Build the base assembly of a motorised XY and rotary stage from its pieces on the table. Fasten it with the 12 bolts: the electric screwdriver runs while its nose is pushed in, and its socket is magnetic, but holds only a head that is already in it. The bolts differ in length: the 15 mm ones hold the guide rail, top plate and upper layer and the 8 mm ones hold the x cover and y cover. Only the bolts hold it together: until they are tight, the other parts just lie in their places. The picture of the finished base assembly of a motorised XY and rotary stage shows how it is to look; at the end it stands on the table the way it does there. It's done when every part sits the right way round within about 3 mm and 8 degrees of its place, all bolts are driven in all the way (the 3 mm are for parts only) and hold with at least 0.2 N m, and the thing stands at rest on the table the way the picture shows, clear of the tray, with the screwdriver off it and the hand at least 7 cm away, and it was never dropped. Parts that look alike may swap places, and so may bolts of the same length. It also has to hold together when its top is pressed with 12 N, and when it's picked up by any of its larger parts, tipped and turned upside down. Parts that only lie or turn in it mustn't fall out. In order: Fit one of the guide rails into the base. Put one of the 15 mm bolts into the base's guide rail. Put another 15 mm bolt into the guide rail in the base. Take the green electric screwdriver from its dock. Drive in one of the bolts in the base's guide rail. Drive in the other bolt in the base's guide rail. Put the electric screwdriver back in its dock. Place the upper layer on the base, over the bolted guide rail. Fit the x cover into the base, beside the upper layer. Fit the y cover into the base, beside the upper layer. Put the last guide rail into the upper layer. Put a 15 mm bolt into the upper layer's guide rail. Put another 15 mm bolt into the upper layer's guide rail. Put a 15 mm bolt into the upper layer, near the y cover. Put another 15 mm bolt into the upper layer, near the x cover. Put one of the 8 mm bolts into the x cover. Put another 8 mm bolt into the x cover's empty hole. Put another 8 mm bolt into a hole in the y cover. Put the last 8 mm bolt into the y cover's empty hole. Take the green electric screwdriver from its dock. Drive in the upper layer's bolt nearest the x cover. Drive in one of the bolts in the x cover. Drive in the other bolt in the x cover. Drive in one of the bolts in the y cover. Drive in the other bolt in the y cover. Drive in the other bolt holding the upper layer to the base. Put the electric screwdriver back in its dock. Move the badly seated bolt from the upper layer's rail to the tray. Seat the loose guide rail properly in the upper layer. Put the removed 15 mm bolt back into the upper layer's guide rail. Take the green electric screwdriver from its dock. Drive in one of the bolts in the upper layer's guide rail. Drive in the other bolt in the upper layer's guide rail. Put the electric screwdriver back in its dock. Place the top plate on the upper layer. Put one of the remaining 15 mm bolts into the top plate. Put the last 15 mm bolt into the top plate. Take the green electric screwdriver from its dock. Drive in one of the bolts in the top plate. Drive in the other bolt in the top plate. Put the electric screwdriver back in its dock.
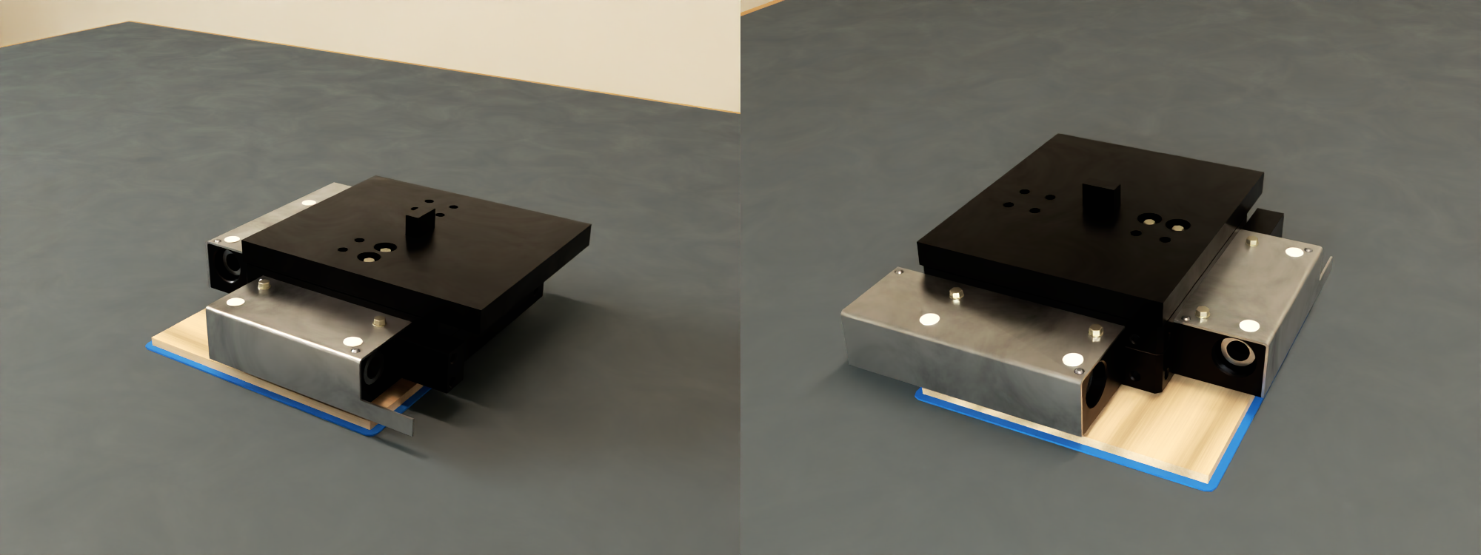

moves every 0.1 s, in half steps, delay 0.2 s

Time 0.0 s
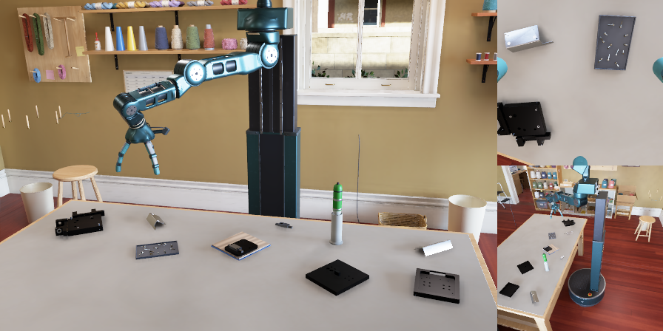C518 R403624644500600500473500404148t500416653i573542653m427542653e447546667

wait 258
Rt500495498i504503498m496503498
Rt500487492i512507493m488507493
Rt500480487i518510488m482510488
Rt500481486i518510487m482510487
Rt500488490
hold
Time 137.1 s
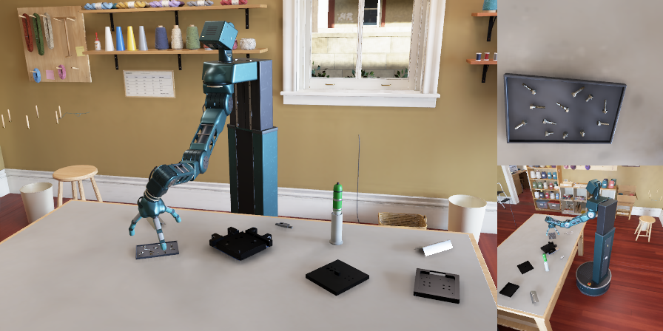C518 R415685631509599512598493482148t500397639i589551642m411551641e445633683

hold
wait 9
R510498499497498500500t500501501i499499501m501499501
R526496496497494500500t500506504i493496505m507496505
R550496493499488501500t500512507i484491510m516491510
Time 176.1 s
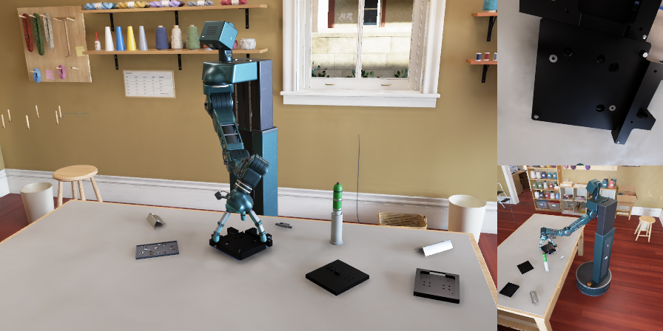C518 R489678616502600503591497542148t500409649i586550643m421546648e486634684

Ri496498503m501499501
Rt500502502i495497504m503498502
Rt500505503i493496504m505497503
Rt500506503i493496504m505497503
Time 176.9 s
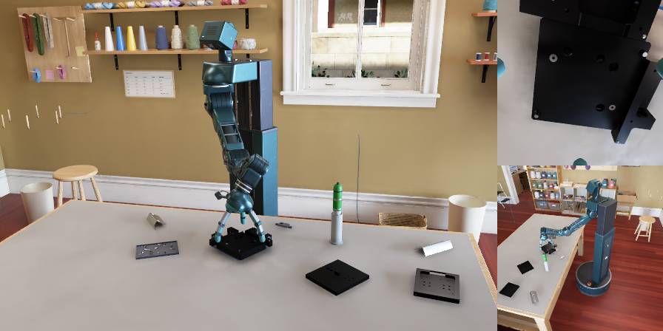C518 R489678616502600503590497542148t500415652i574543651m426543651e486634683

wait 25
Ri499499501m501499500
R487500501t500505500i495497501m505497500
R466500501499496499500t500506500
R438500502499490499500t500510500i491495500m508495500
R415500503497486497500t500510499i491495499m509495499
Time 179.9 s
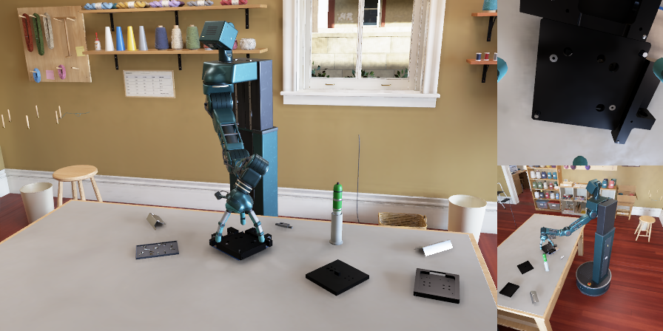C518 R489678616501600503590497543148t500417653i572541653m429541653e486634684

R399502504498486494500t500508499i491495499m509495499
R392504505498484494500t500506500i491495500m509495500
R389504505496484496500t500506500i490494500m511494500
R391506503496484496500t500506500i490494500m511494500
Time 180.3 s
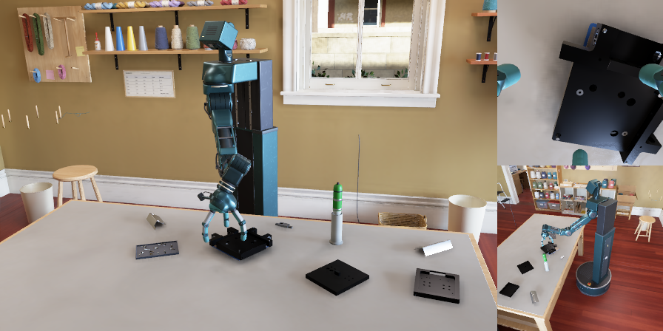C518 R473678616504600502587496550123t500430652i560535653m440535652e477640686

R391508503496484496500t500507500i490494500m510494500
R391510503496482496500t500508500i490494500m511494500
R392512502496482496500t500508500i490494500m511494499
R391516503496484496500t500508500i490494495m510494495
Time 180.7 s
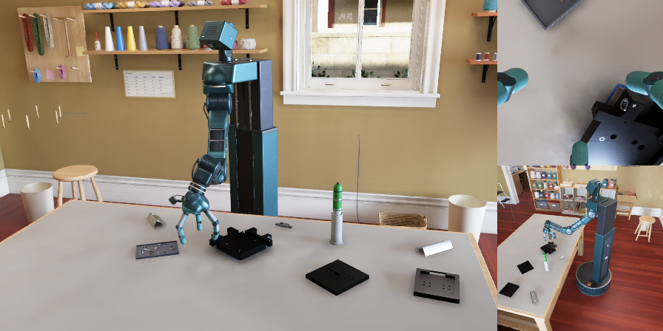C518 R450679617507600500580494560100t500437652i549528652m452528652e463645689

R394520503496484496500t500509500i490494490m510494489
R394524503496484496500t500509500i489494486m511494486
R401526502496486496500t500512495i490494488m510494489
R412528503495488497500t500512491i490494493m509495494
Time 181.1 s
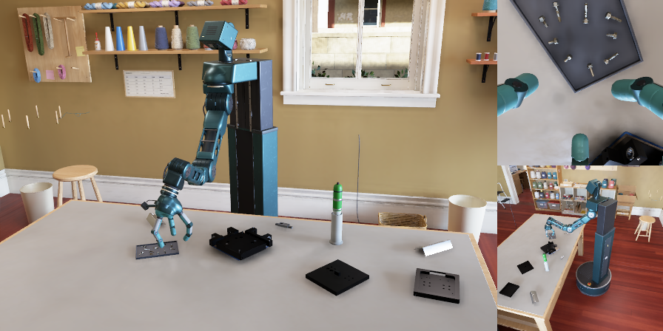C518 R429682617511599499572493569072t500448652i535520648m465520647e450645691

R436532503496490498500t500511488i491495498m509495498
R464536502t500512489i490494500m509495500
R487528501t500510493i496497500m504498500
Rt500508497i496498500m504498500
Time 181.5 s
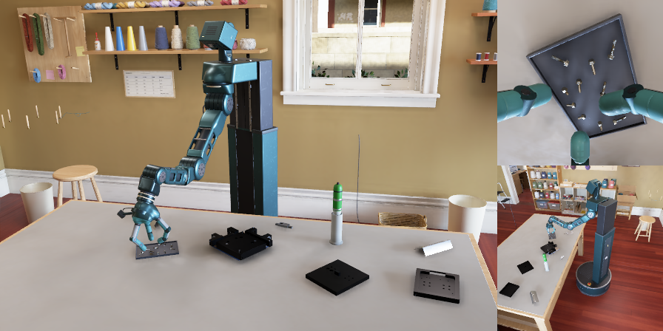C518 R411688618514599498565493576043t500463644i523513636m477513636e440642692

Rt500505499
R500500500500500500500t500505500i498499500
Rt500505500
Rt500502499i498499499m501499499
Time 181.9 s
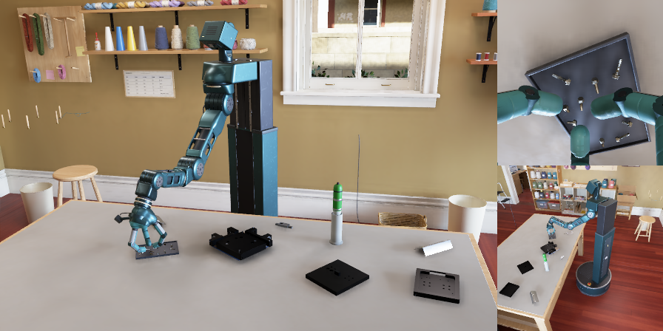C518 R409692618514599497564493576027t500474637i517510637m483510637e439643693

Rt500505497i493496496m506496496
Rt500508495i489494493m511494493
Rt500509496i490494493m511494493
Rt500500502i505503503m495503503
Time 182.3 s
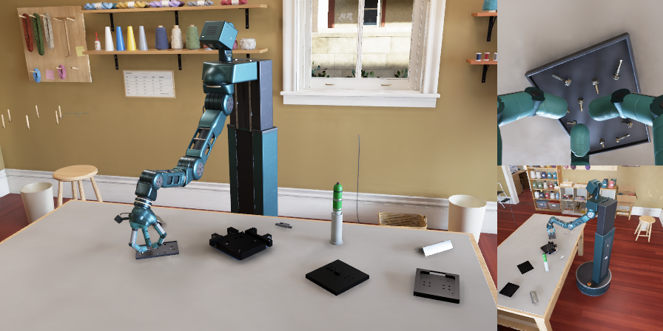C518 R409692618514599498564493576020t500479636i514508636m485508635e439643693

hold
hold
Rm497502502
hold
